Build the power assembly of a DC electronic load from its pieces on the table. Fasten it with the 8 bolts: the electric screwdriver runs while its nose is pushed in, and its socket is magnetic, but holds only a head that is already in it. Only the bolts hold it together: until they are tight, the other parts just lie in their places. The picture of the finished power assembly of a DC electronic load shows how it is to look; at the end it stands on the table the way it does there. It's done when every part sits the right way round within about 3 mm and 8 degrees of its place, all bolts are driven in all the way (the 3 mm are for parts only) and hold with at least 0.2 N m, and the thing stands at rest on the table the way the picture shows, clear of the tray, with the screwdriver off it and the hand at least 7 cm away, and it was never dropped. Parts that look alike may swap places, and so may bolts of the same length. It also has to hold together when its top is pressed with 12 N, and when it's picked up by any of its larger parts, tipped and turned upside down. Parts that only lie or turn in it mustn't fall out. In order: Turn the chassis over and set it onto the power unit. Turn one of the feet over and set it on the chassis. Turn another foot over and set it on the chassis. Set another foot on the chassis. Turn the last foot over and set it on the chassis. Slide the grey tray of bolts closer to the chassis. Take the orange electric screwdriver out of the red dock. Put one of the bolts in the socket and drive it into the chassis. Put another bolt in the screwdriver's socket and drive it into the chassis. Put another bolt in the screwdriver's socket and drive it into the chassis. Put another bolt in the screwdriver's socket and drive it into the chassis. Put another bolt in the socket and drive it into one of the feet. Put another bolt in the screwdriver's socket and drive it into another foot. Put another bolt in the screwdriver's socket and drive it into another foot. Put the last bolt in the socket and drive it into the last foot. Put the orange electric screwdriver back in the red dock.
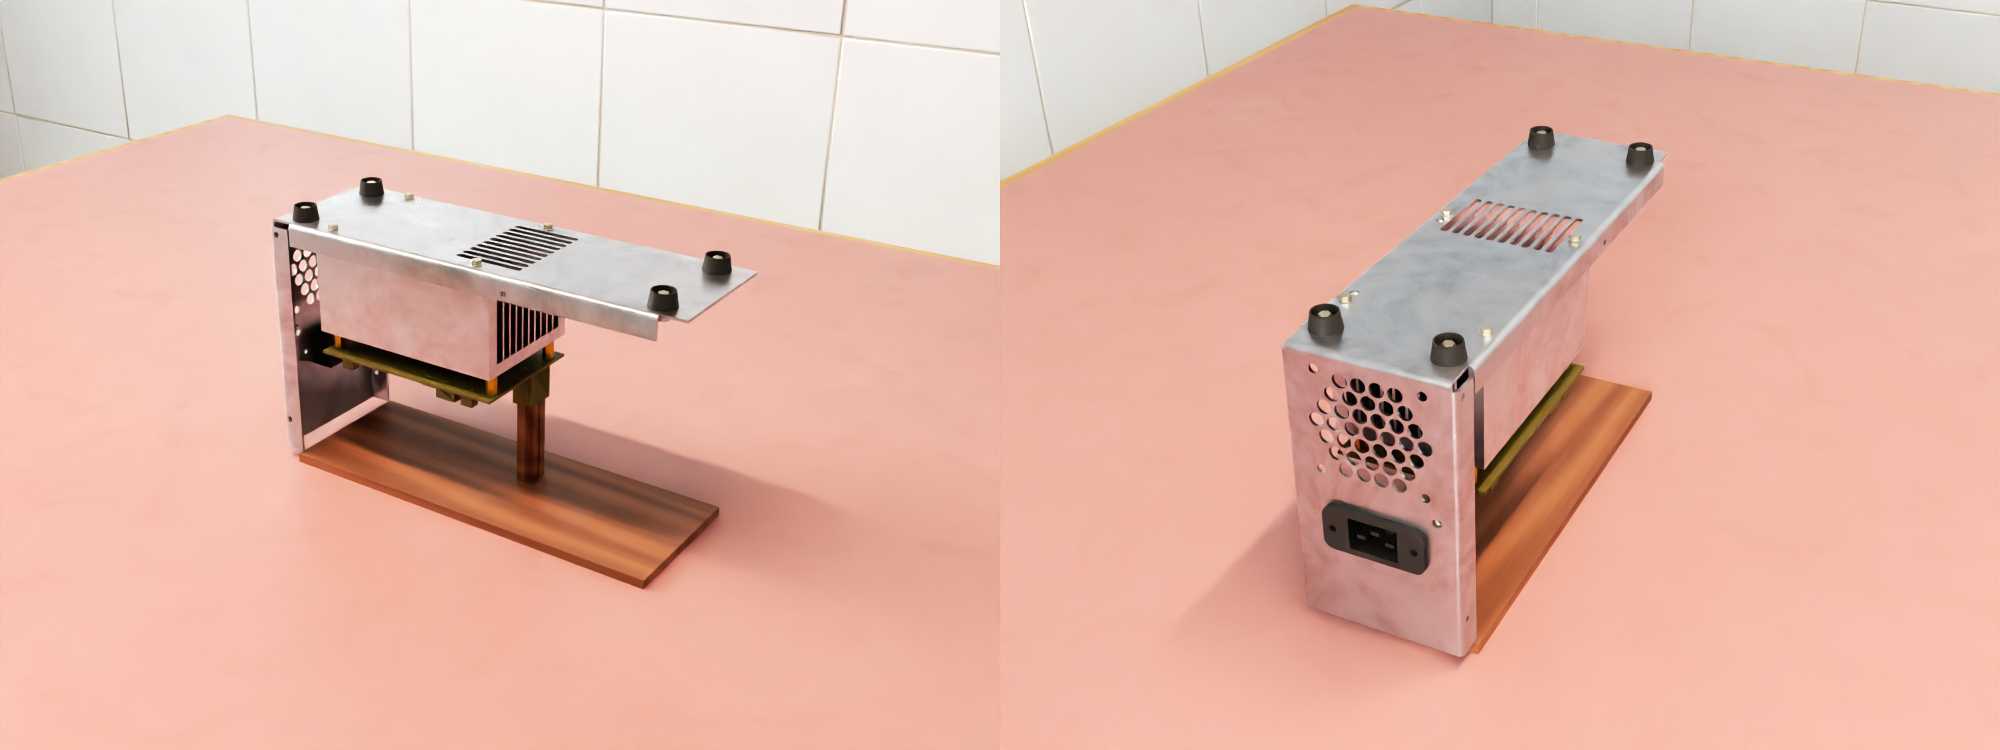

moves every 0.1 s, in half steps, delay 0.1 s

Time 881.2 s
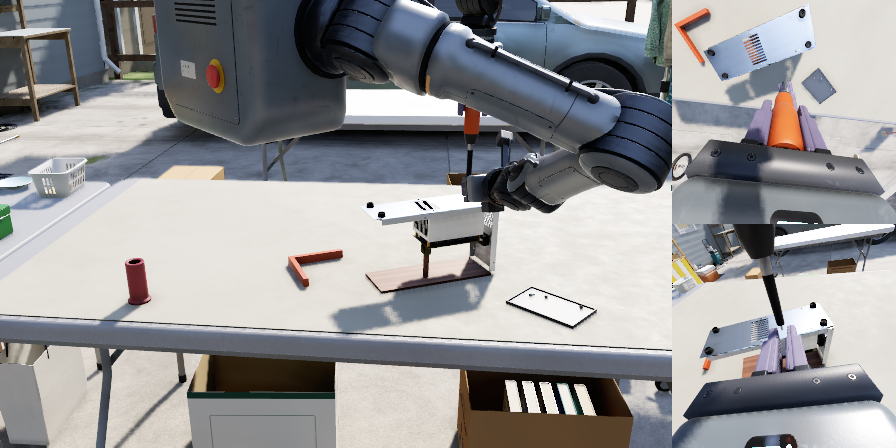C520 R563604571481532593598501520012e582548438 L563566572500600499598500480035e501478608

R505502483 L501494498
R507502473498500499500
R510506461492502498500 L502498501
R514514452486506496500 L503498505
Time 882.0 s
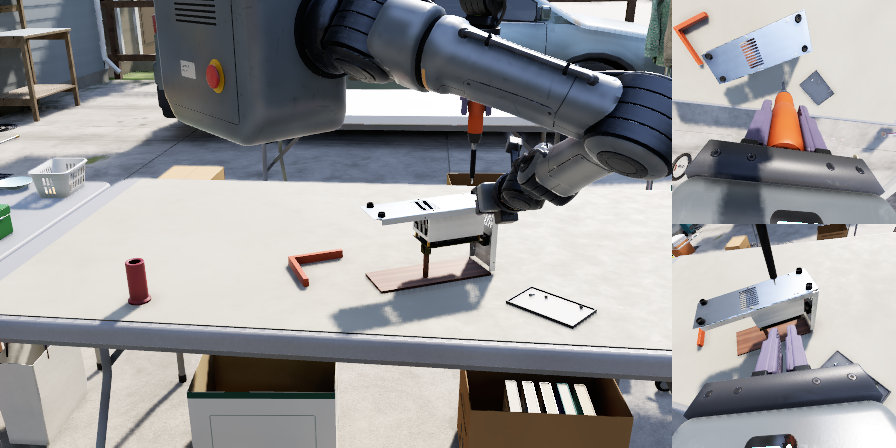C520 R568610555490553584599501512012e579541429 L567567575500600499598500480035e501478608

R526542449449516497500 L552532555
R528542447449516497500e522482528 L545536551e519526489
R526542449449516499500 L535536542
R524542448448516501500 L524532527
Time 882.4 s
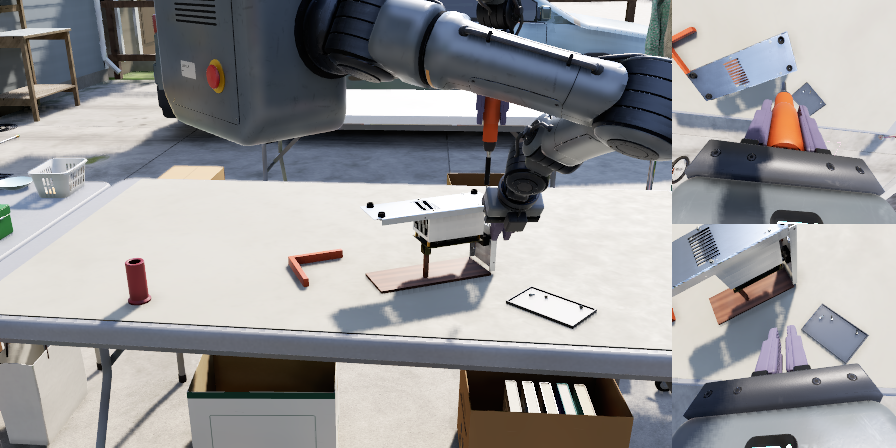C520 R574620544500580559600500500012e582537431 L577575586500600499598500480035e506484606

R524540446448516503500 L513524514
R526540447447518505500 L503516505
R523536450449516505500 L499508502
R517530457455514505500
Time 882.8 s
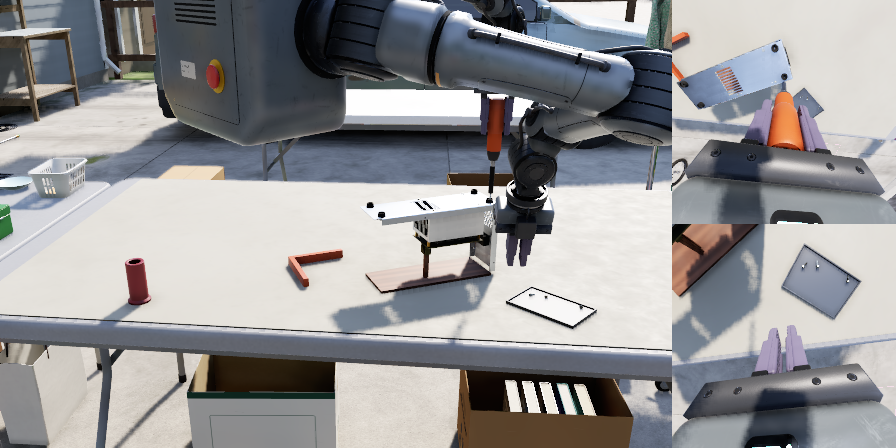C520 R580629531503598520599500485012e589537448 L579580589500600499598500480035e508489605

R513522464466512506500
R507516475476508506500
R504510486485504502500
R501506496
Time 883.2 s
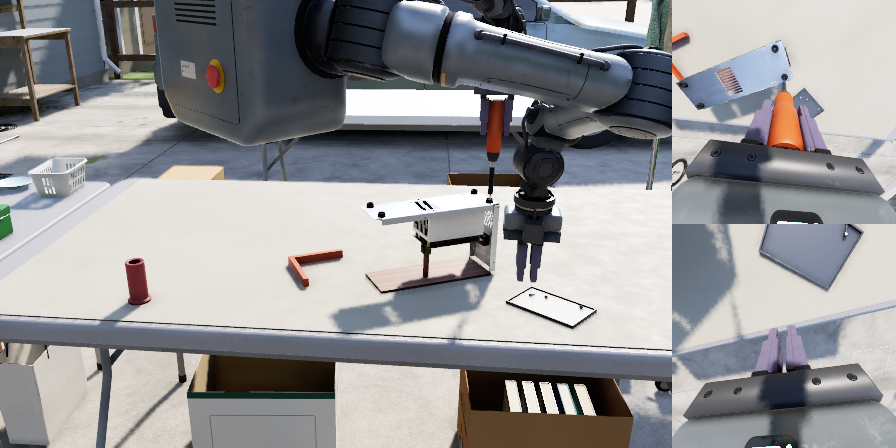C520 R582633525500600502598500479012e591537456 L579580589500600499598500480035e508489605

R500502500498500501500
hold
hold
hold
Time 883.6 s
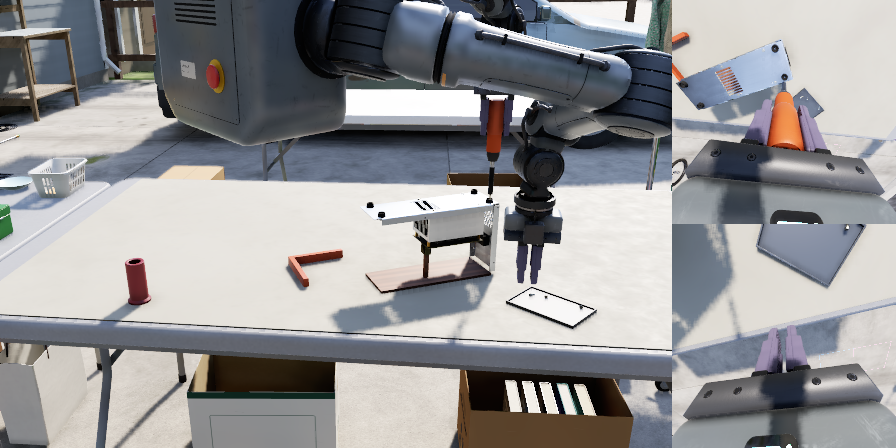C520 R582633525500600500598500479012e591538458 L579580589500600499598500480035e508489605

hold
hold
hold
hold
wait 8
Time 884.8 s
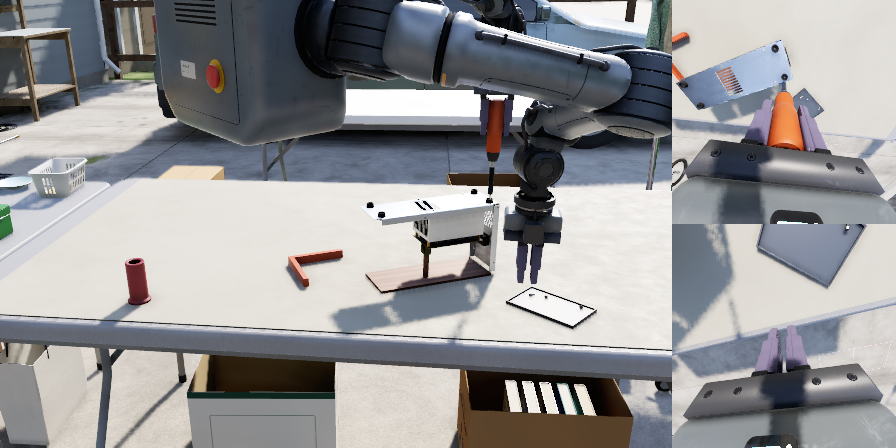C520 R582633525500600500598500479012e591538458 L579580589500600499598500480035e508489605

hold
hold
hold
hold
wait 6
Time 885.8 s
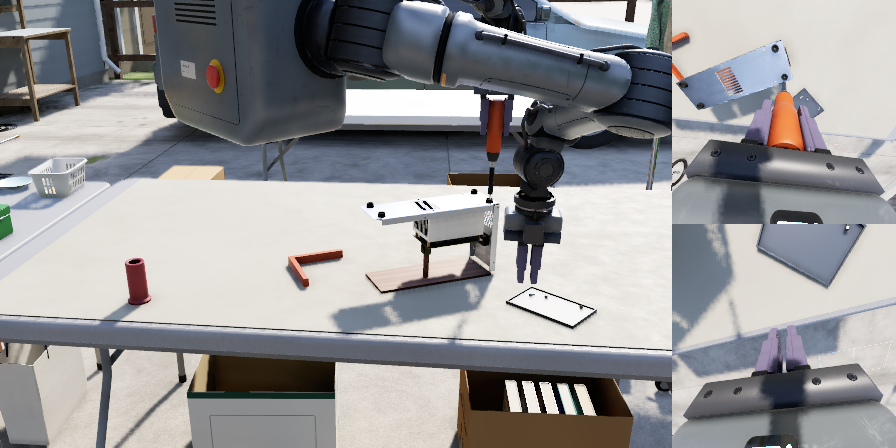C520 R582633525500600500598500479012e591538458 L579580589500600499598500480035e508489605

hold
hold
hold
hold
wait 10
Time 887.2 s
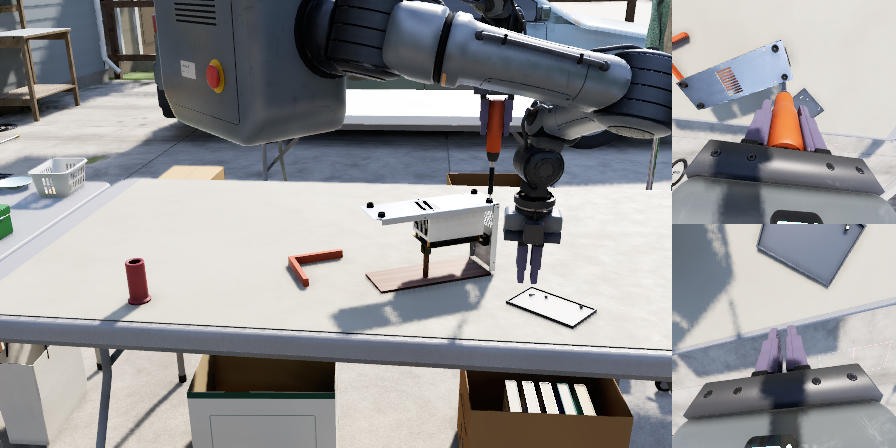C520 R582633525500600500598500479012e591538458 L579580589500600499598500480035e508489605

hold
hold
hold
hold
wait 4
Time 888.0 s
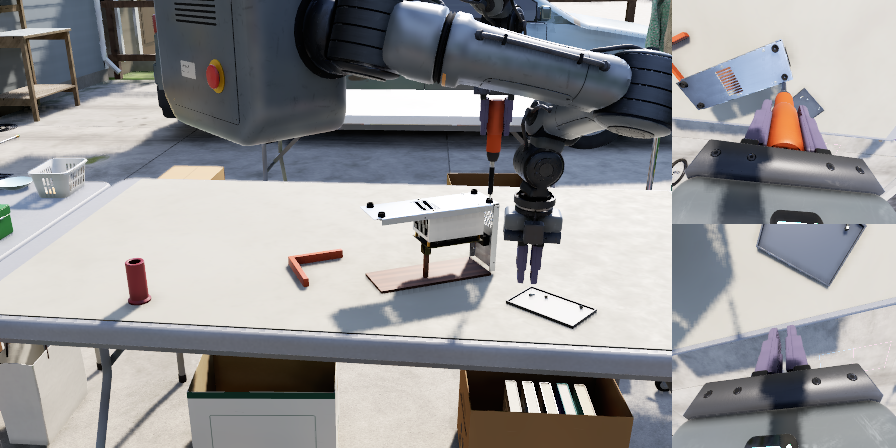C520 R582633525500600500598500479012e591538458 L579580589500600499598500480035e508489605

hold
hold
hold
hold
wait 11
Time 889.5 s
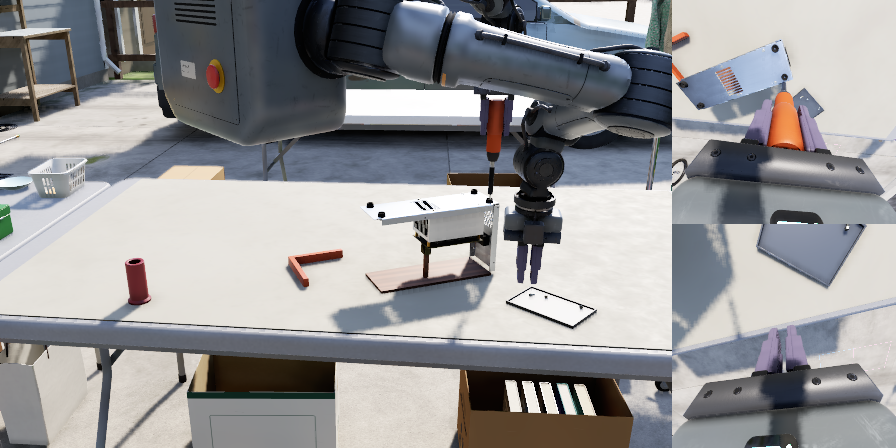C520 R582633525500600500598500479012e591538458 L579580589500600499598500480035e508489605

hold
hold
hold
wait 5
L502498507
